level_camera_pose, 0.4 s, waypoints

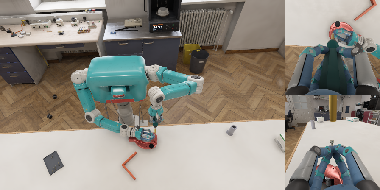R 36 1060 557, 97 0 -24, -17 71 -69, 0, tips 0 -6 122, 6 0 122, 0 6 122, -6 0 122. L 49 843 556, 1 100 -2, -63 -2 -78, 25, tips 0 20 122, 19 0 123, 0 -19 123, -20 0 123. Base. Camera 1930, -3 74 67, 100 4 0
R509765389597500476483571431000t500500500i500500500m500500500r500500500 L512711389501600498437498422025t500500500i500500500m500500500r500500500 B500500500

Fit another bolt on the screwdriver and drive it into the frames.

R509765389597500476483571432000t500512493i480500487m500482488r520500487 L512710389501600498437498422010t500481490i472496483m502528482r528496483
